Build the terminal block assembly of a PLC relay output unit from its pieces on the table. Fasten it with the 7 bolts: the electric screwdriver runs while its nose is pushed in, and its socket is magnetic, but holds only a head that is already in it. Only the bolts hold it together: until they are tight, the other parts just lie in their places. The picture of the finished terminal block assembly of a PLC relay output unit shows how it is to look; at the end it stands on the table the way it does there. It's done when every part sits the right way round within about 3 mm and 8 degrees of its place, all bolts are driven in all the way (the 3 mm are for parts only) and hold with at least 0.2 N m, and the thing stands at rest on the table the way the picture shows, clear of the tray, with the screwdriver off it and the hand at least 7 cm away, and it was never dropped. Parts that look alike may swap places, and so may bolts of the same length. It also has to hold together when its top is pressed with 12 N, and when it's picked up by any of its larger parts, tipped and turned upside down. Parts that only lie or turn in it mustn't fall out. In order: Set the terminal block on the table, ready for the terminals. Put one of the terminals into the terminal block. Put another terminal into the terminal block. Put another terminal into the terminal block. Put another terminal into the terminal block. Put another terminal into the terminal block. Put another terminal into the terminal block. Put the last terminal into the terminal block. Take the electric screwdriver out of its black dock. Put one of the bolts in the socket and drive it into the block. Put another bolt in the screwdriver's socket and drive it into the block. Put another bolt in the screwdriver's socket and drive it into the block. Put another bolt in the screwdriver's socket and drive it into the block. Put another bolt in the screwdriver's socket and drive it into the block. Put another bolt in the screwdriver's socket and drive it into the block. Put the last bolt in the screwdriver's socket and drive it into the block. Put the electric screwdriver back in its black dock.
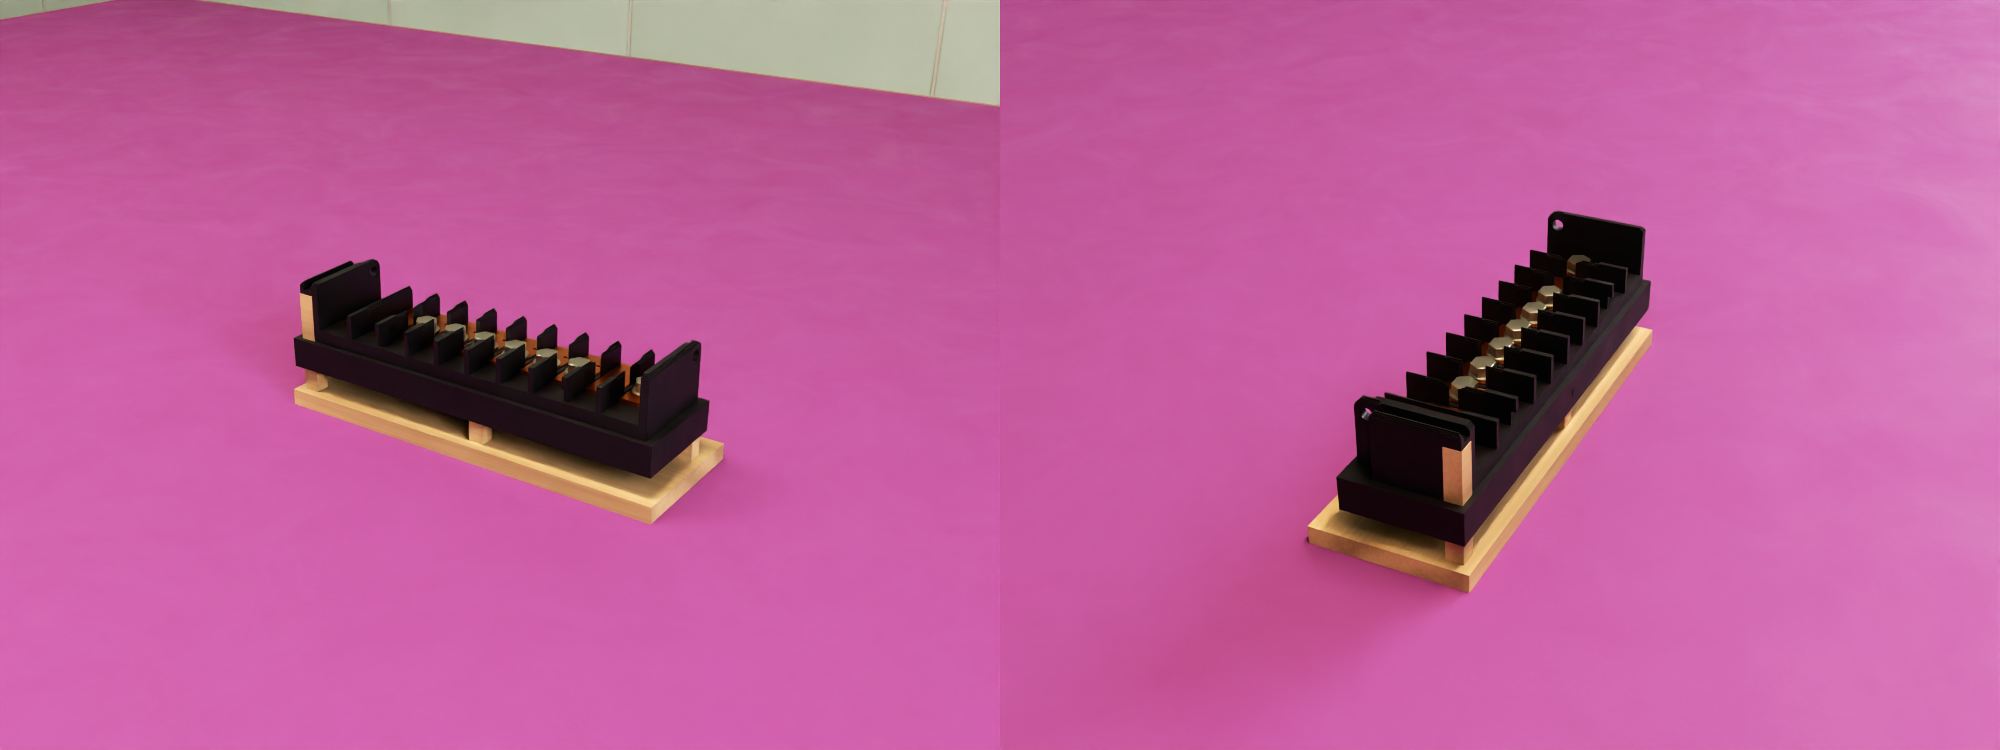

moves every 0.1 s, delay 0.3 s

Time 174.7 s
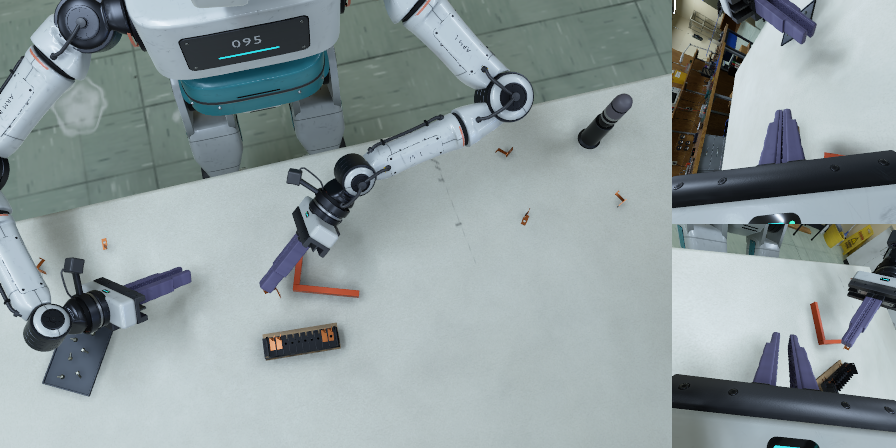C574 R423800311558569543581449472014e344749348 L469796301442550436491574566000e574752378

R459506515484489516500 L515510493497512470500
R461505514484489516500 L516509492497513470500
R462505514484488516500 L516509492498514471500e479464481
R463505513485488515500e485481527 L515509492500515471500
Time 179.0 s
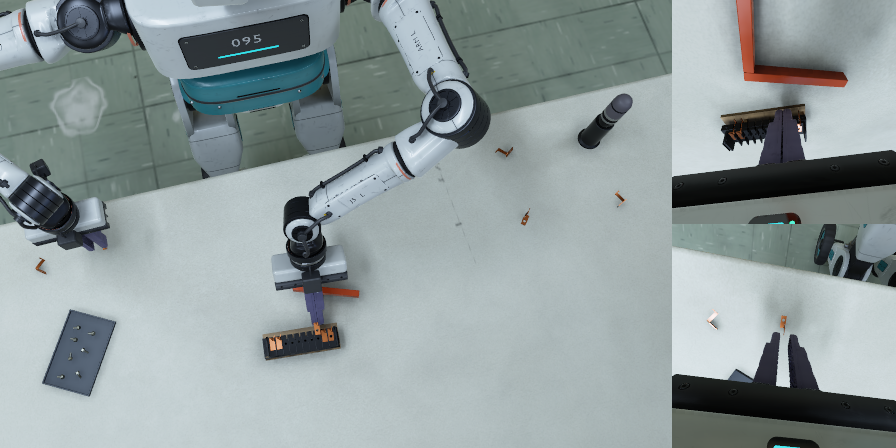C574 R383806326500600500596500527014e326730374 L491814289509587452598500518000e543717353

L500503500
L500503499
L500503499
L500503499
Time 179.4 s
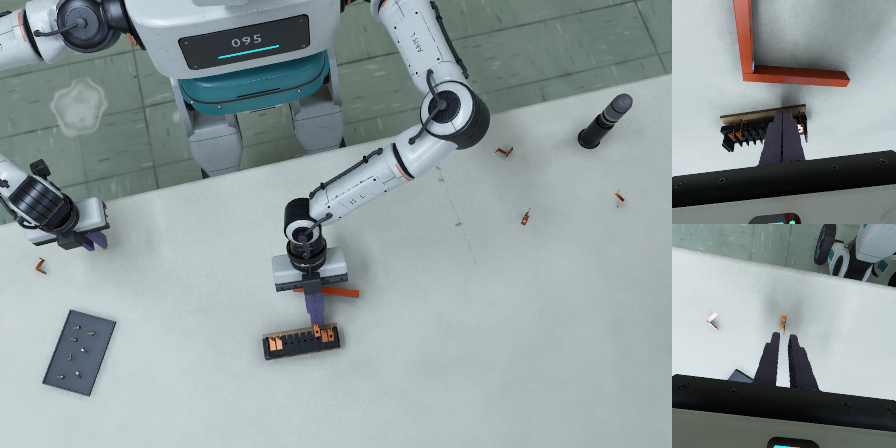C574 R383806326500600500596500527014e326730374 L490815289509587451598500517000e543718353

L500503500
L500503500
L500503499
L500502498
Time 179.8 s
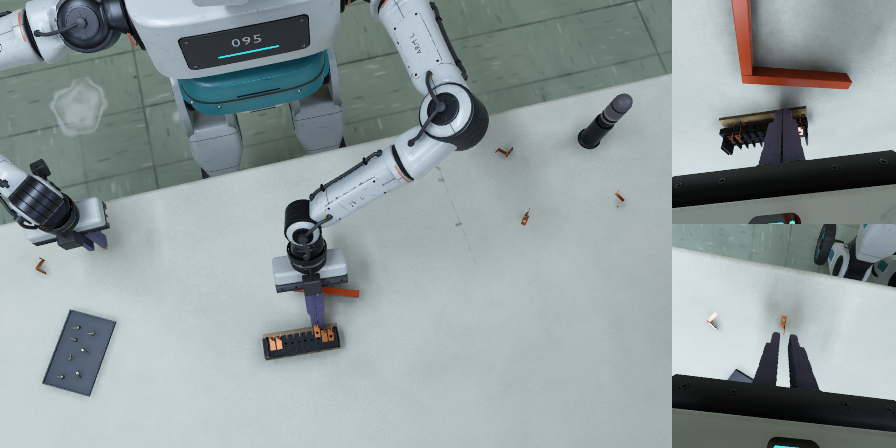C574 R383806326500600500596500527014e326730374 L491816289509587451598500518000e543719353

L500501498
hold
L501500500
L501500500500500500514
